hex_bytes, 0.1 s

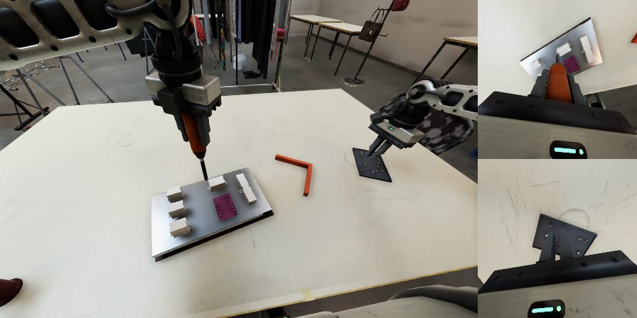R 451 377 384, -9 100 -4, -27 2 96, 9. L -91 211 268, 0 100 0, 94 1 -35, 34. Base. Head -8 46. Camera 441, 0 72 69, 100 0 0

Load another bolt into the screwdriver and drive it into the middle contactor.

7AB8128417E07BC80AE97800800800800800800FFF800800800800800
